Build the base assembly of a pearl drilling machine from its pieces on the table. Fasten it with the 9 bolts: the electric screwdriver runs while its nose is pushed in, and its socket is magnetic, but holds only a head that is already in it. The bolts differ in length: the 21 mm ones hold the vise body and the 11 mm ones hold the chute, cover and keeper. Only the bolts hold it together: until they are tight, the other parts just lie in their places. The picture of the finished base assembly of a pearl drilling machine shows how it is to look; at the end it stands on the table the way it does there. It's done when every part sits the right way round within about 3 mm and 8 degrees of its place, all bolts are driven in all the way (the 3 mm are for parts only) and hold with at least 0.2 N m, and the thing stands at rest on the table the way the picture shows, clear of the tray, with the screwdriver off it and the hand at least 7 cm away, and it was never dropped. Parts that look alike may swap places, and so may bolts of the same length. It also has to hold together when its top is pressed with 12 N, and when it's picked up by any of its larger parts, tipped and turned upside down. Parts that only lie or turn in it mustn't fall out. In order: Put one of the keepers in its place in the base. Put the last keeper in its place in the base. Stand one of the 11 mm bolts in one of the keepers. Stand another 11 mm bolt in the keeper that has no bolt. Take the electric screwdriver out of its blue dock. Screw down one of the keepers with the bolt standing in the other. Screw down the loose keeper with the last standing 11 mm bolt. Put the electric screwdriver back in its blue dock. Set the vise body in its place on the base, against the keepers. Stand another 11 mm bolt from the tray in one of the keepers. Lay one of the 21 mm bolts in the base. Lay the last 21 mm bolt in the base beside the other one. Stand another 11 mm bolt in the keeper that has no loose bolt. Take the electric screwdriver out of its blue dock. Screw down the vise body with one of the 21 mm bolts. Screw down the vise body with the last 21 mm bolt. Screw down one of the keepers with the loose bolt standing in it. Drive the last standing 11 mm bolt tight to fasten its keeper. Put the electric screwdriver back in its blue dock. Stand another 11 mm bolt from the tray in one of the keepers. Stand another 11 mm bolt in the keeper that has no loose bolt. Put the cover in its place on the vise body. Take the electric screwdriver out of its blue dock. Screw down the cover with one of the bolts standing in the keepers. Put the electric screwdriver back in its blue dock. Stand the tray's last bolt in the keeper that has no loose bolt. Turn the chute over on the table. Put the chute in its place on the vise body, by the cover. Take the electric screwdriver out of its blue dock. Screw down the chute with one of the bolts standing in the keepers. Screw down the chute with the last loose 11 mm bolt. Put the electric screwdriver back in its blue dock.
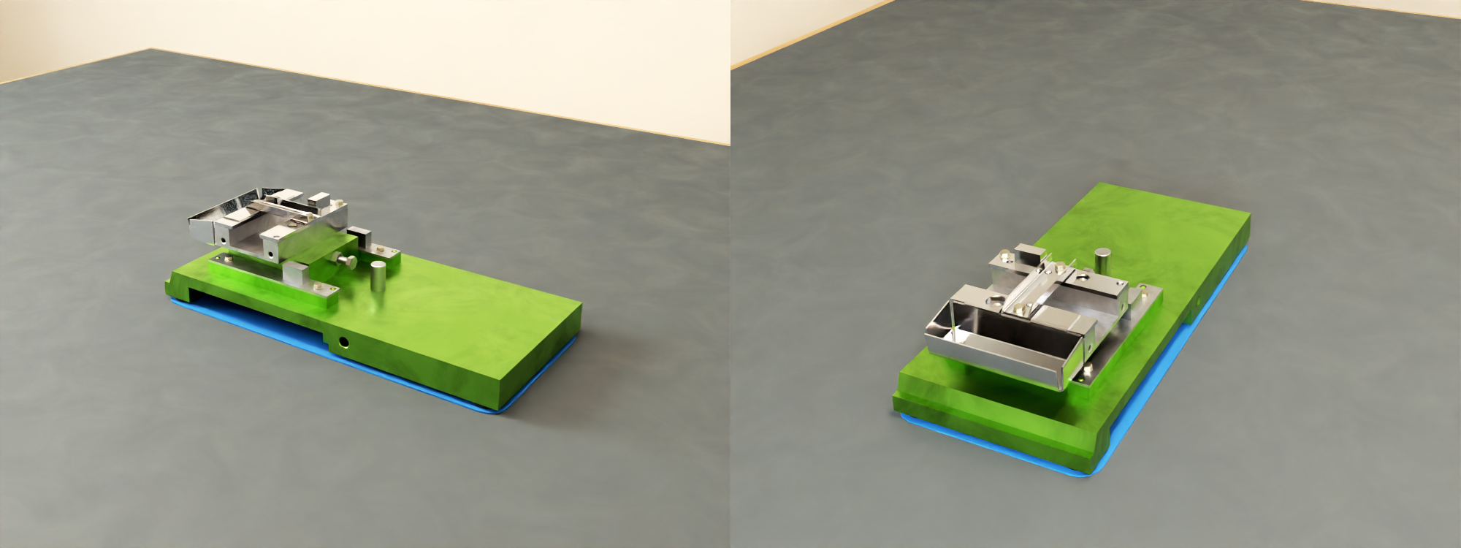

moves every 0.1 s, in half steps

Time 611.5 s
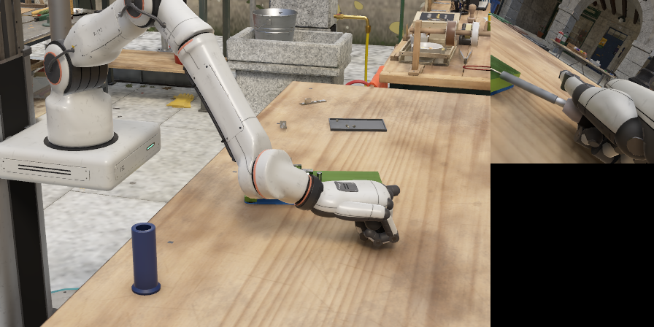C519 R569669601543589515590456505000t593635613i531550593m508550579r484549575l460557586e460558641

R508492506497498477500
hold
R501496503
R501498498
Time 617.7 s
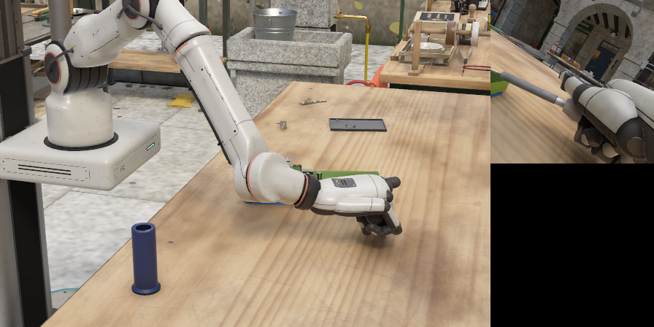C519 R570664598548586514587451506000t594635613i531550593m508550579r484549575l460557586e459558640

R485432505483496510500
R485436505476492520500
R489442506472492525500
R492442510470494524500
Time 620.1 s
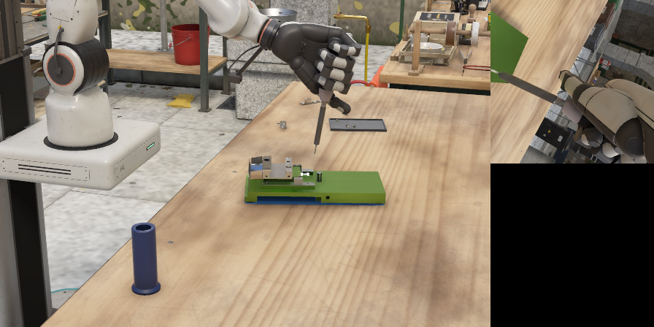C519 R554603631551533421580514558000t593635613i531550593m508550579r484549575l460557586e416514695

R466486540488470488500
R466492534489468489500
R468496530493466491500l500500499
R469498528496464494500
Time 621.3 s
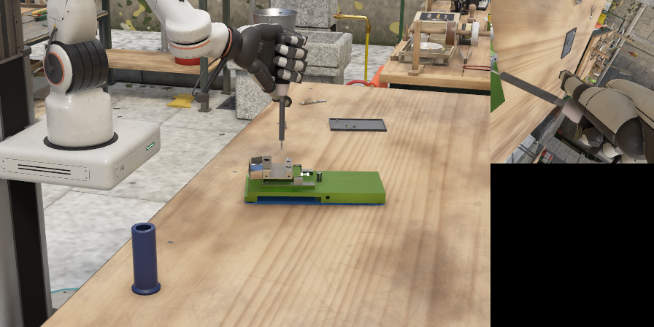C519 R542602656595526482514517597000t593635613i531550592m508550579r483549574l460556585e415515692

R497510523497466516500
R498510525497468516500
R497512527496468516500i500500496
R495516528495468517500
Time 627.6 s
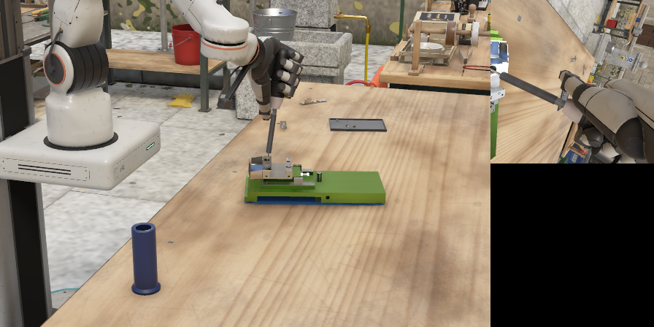C519 R540614667588544516474519595000t593635613i531550592m508550579r483549574l460556585e428518682

R496500498
R497500497
hold
R497498501
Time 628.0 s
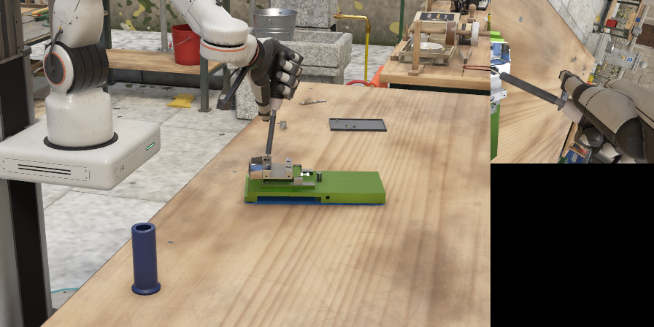C519 R539615667588544516474519595000t593635613i531550592m508550579r483549574l460556585e428518682

hold
R498498504
R498500504
hold
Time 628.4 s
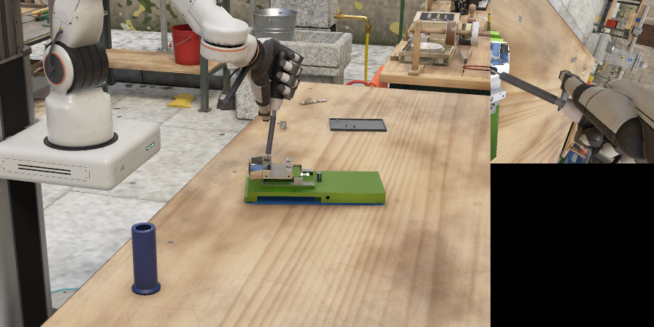C519 R540615667588544516474519595000t593635613i531550592m508550579r483549574l460556585e428518682

R499500502
hold
R499500502
hold
R499498502
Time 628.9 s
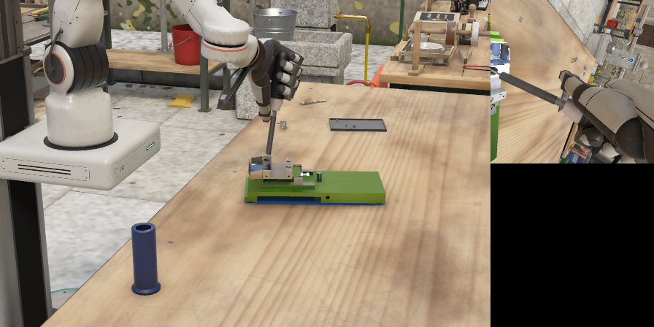C519 R540615667588545516473519595000t593635613i531550592m508550579r483549574l460556585e428518682

R498498504
hold
R501498503
R501498503
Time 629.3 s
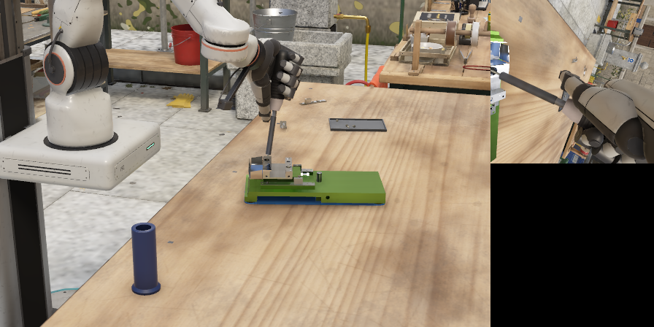C519 R540615668588545516473519594000t593635613i531550592m508550578r483549574l460556585e428518682

hold
R496498498503502499500
R493494491509502495500
R487492484514500493500
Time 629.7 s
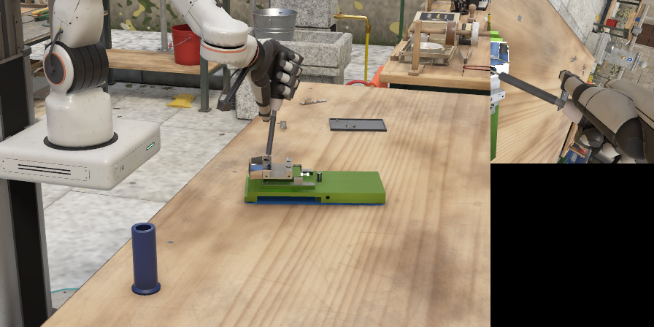C519 R539615667589543516474517595000t594635613i531549592m508550578r483549574l460556585e428518681

R487494479516500492500
R487498479516500492500
R487496479515500491500
R487494479515502491500
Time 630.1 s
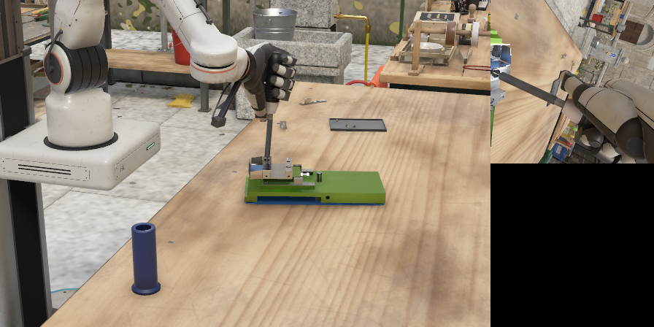C519 R537614663591535521475508596000t594635613i531549592m508550578r483549574l460556585e431520676

R487496479515500491500
R488498482514500493500
R493498491
hold
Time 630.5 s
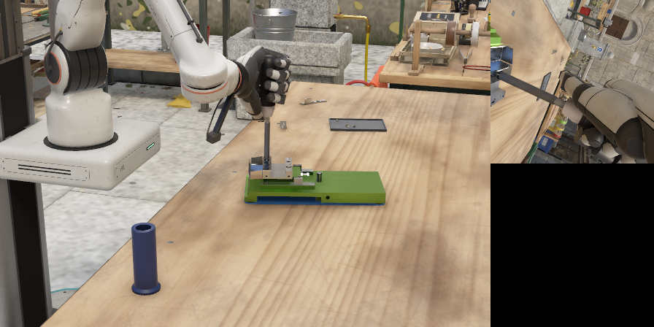C519 R535613660593528524475500597000t594635613i531549592m508550578r483549574l460556585e433522671

hold
hold
R498498499
hold
hold
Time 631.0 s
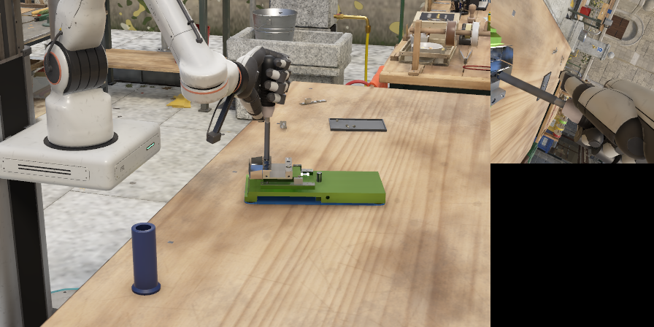C519 R535613660593528523475501597000t594635613i531549592m508550578r483549574l460556585e433522671

hold
hold
hold
hold
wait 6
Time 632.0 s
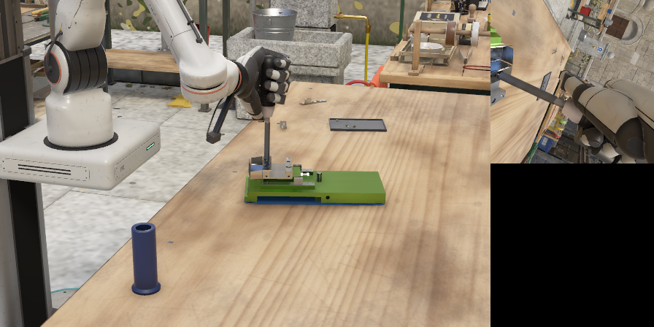C519 R535613660593528523475501597000t594635613i531549592m508550578r483549574l460556585e433522671

R497502501
R497504501
R497506501
R497506501
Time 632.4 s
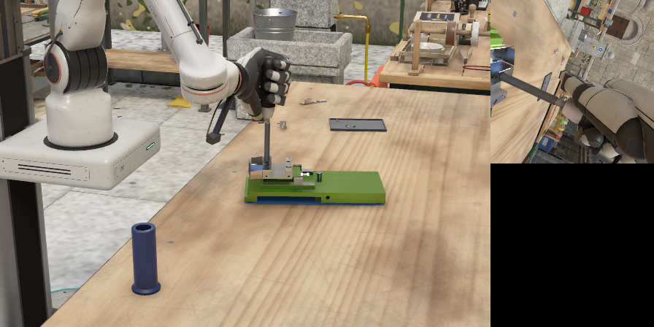C519 R535614660593528523476501597000t593635613i531549592m508550578r483549574l460556585e433522671

hold
R497504501
hold
hold
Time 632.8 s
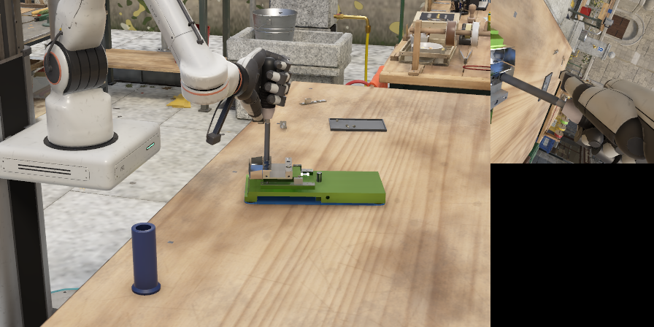C519 R535614660593529523476501597000t593635613i531549592m508550579r483549574l460556585e433522671

R497504501
hold
hold
hold
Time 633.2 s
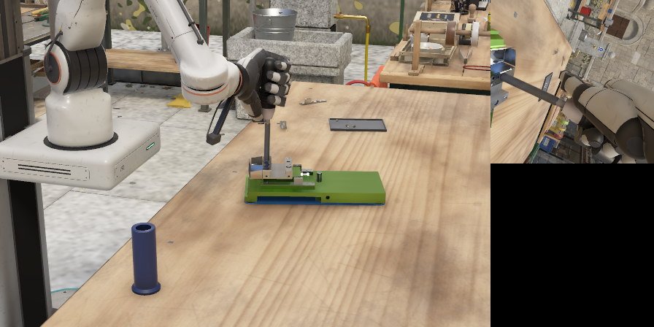C519 R535614660593529523476501597000t593635613i531549592m508550579r483549574l460556585e433522671

R497504501
hold
hold
R496504500
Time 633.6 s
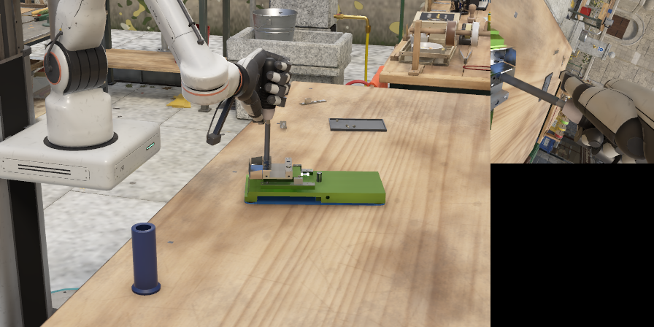C519 R535615660593529523476501597000t593635613i531549592m508550579r483549574l460556585e433522670

hold
R497504501
R497504501
hold
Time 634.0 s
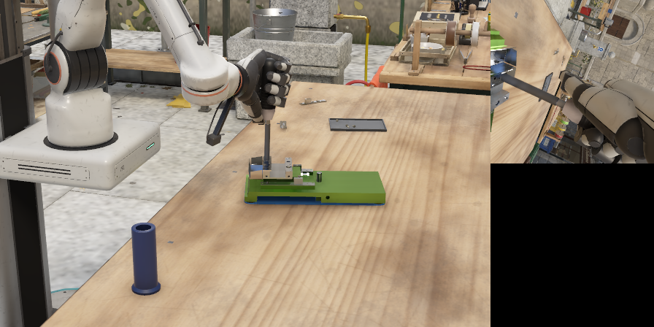C519 R535615659593529523476500597000t593635613i531550592m508550579r483549574l460556585e434522670

R497506501
hold
hold
hold
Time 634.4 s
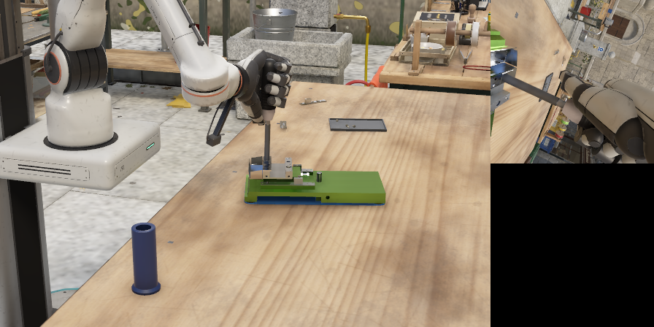C519 R535615659593529523476500597000t593635613i531550592m508550579r483549574l460556585e434522670

hold
hold
R496504500
hold
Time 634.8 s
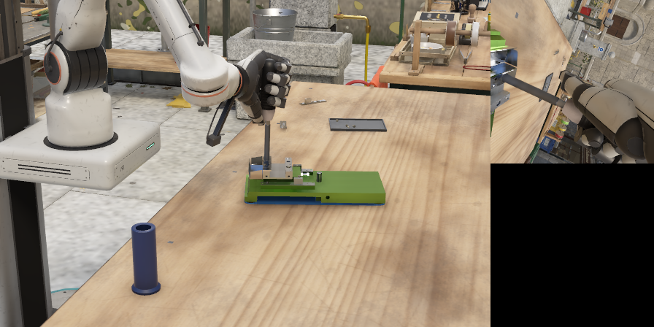C519 R535615659593529523476501597000t593635613i531550592m508550579r483549574l460556585e434522670

R497506501
hold
hold
hold
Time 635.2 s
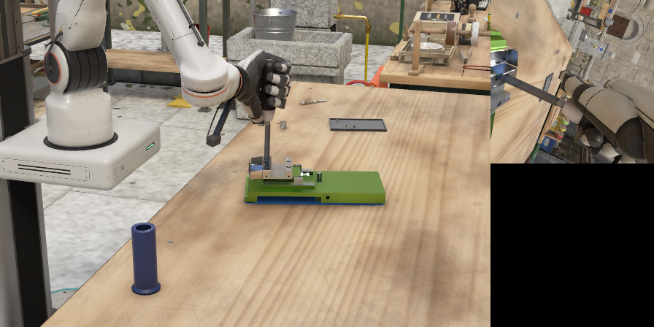C519 R535615660593529523476501597000t593635613i531550592m508550579r483549574l460556585e434522670

hold
hold
hold
R496506500
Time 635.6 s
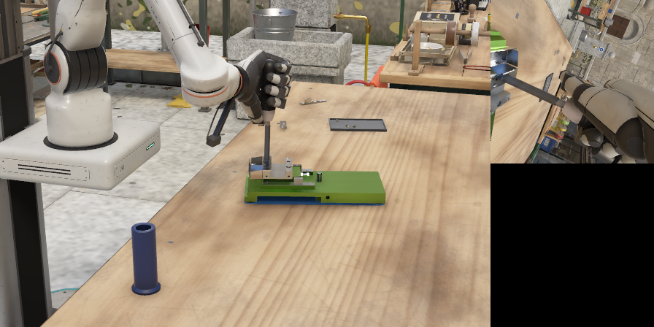C519 R535616659593529523476501597000t593635613i531550592m508550579r483549574l460556585e434522670

hold
R497504501
hold
R497504501
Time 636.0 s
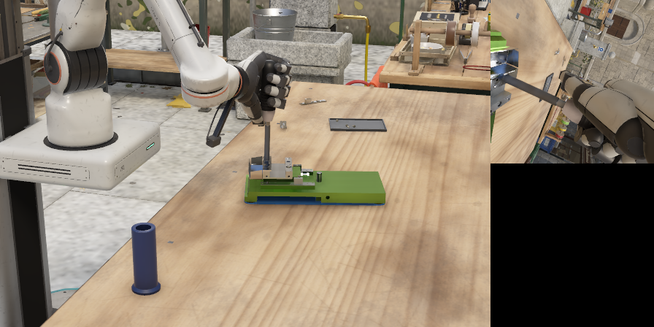C519 R535616659593529523476501597000t593635613i531549592m508550579r483549574l460556585e434522670

R497506501
hold
hold
hold
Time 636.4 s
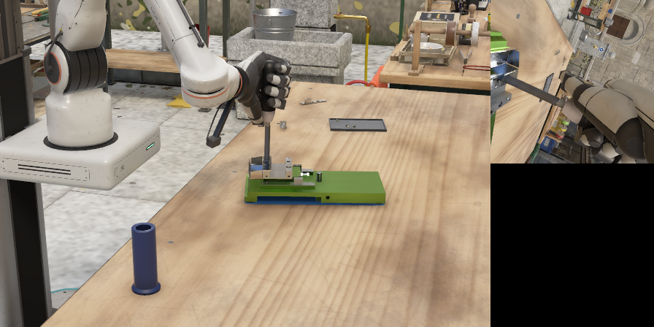C519 R535616659593529523476501597000t593635613i531549592m508550579r483549574l460556585e434522670

hold
hold
R497506501
hold
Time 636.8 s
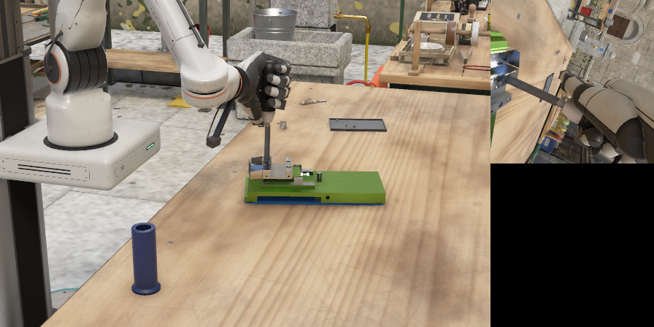C519 R535616660593529523476501597000t593635613i531550592m508550579r483549574l460556585e434523670

hold
Rr500501497
hold
hold
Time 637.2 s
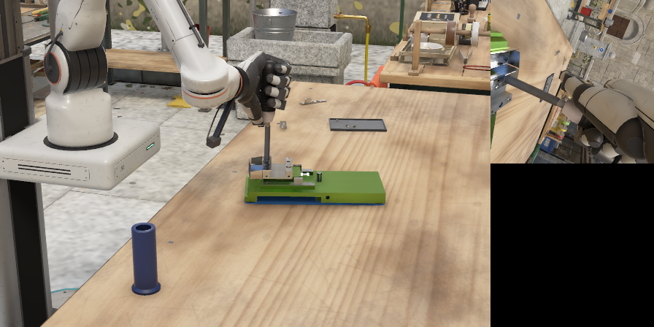C519 R535616660593530523476501597000t593635613i531549592m508550579r483549574l460556585e434523670

R497506501
hold
hold
hold
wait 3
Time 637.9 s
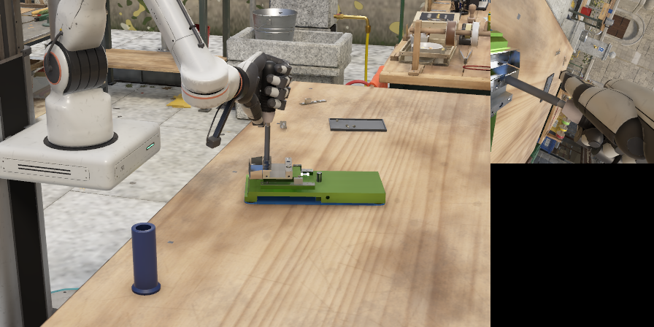C519 R535616660593530523476501597000t593635613i531549592m508550579r483549574l460556585e434523670

hold
hold
hold
R497496501
R498486499
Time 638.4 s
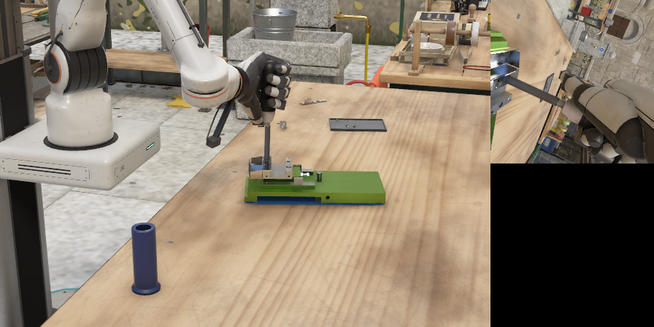C519 R535616660593530523476501597000t593635613i531549592m508550579r483549574l460556585e434522670

R498478499
R498472499
R499478502
R499492502
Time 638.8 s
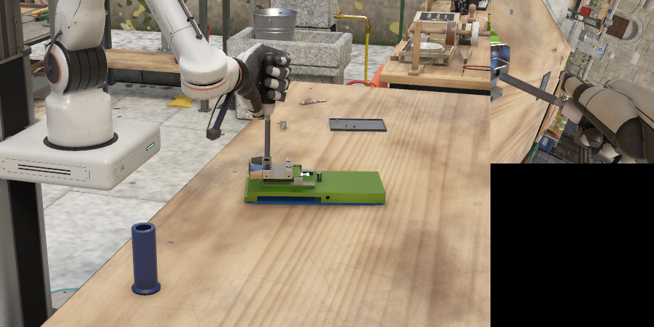C519 R535612659593528523476501597000t593635613i531549592m508550579r483549574l460556585e432521672

hold
hold
hold
hold
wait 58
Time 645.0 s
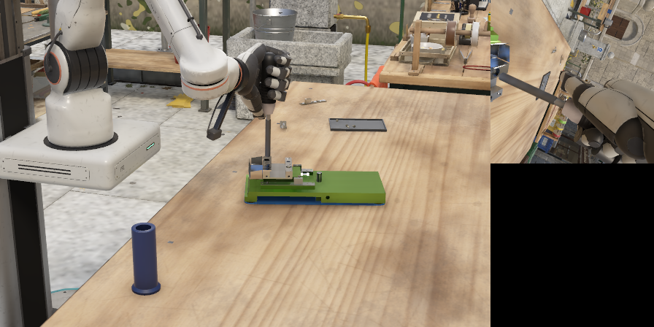C519 R535612660593528523475501597000t593635613i531549592m508550579r483549574l460556585e432521672

R502494505497496501500
R515486517493488506500
R527482529488480508500
R531488539485474511500
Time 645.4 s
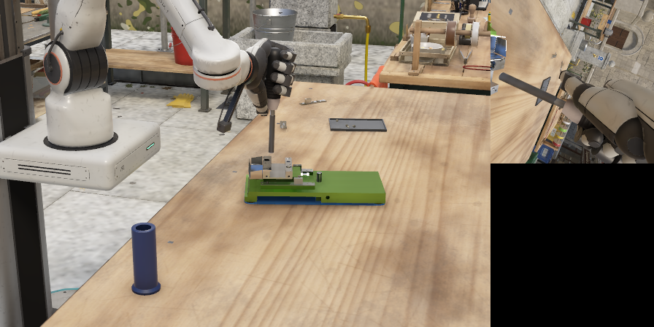C519 R538610663590532530467505594000t593635613i531549592m508550579r483549574l460556585e434522673

R530500543482470512500
R526506546479468509500
R523510549480468507500
R518514549481470505500
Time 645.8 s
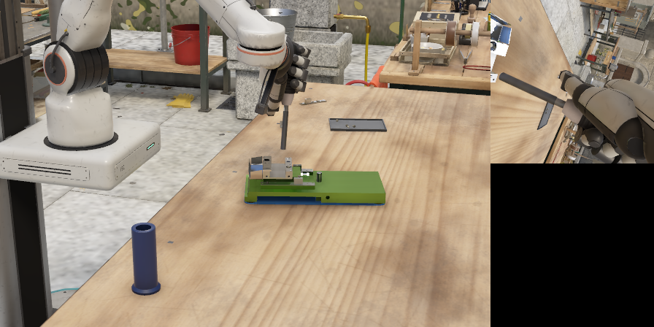C519 R544612674579542544446515583000t593635613i531549592m508550579r483549574l460556585e441524674

R515522547479470504500
R511530541480474502500
R508534534485480500500
R503530519493490501500
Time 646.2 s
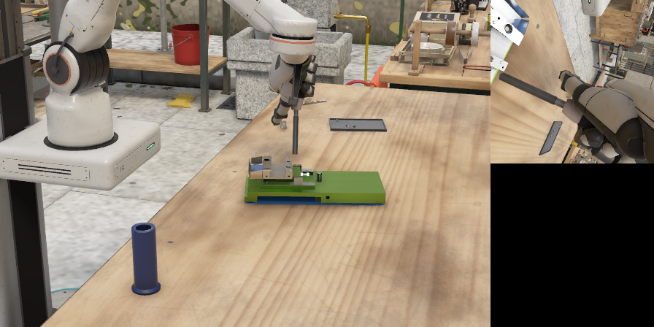C519 R547619683569550553430525567000t593635613i531549592m508550579r483549574l460556585e448526676

R500520506497498501500
R497508501
hold
R498496499
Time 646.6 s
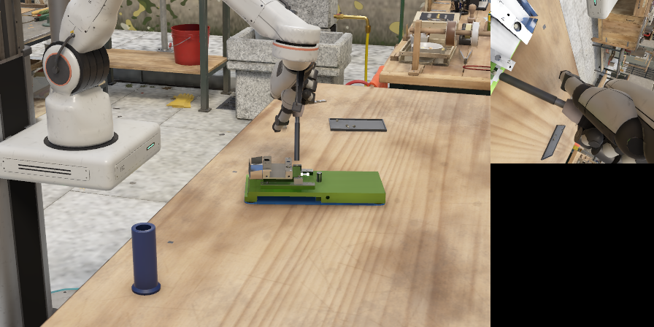C519 R547622684568550553430525566000t593635613i531549592m508550579r483549574l460556585e449527675

hold
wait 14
R499502497
R498506495
R498506495
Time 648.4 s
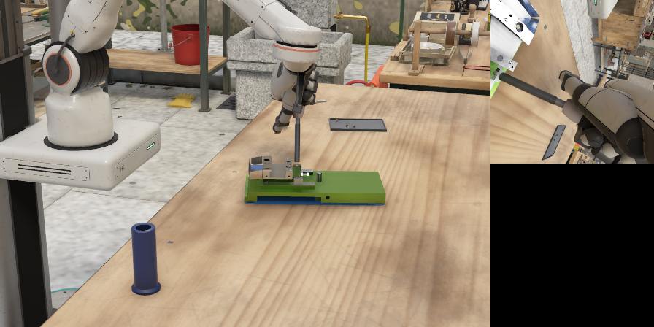C519 R547623684568550553430525567000t593635613i531549592m508550579r483549574l460556585e450527675

R498502499
R498502504
hold
R497500503
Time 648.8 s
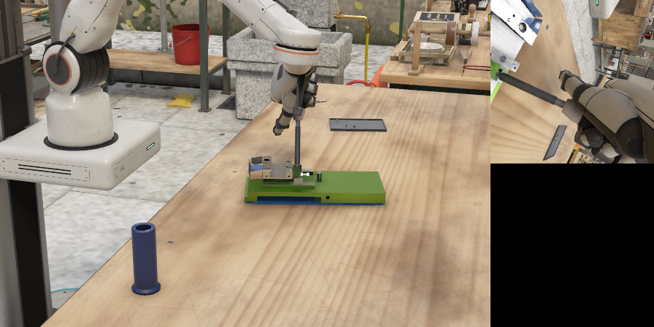C519 R547624684568550553430525567000t593635613i531549592m508550579r483549574l460556585e450528675

R497500503
R498502506
R498496499
hold
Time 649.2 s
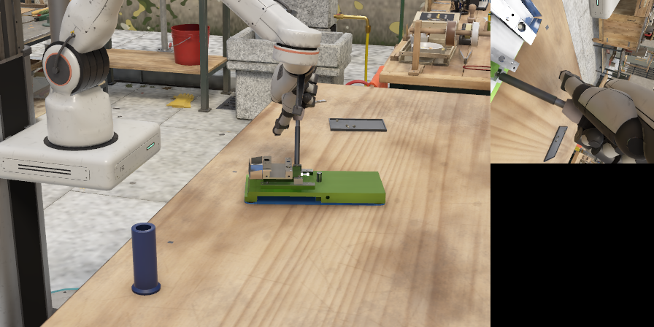C519 R547625684568551553429525566000t593635613i531549592m508550579r483549574l460556585e450528675

hold
hold
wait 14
R498498499
hold
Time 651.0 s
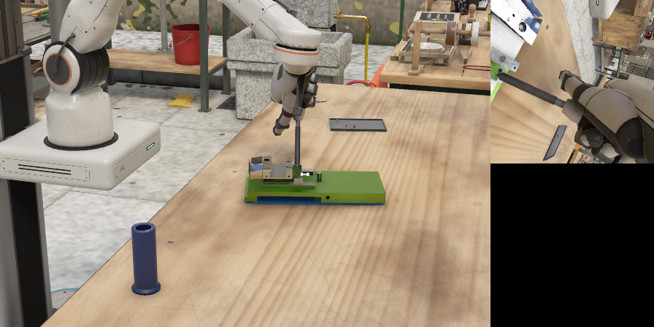C519 R547624684568550553430525567000t593635613i531549592m508550579r483549574l460556585e450528675

R494500498
hold
R493500497
R494498498
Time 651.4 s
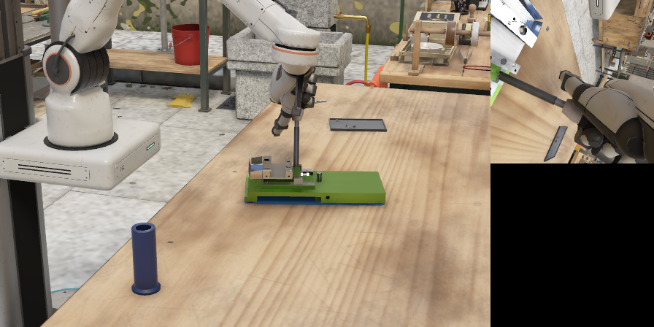C519 R547625683568551553430525566000t593635613i531549592m508550579r483549574l460556585e450528675

R496498498
R501498498
hold
R501496498
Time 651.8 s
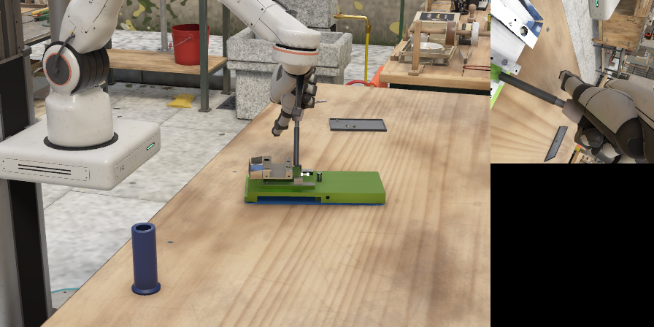C519 R547625683568551553430525566000t593635613i531549592m508550579r483549574l460556585e450528675

R501498498
R499498497
hold
R494498498
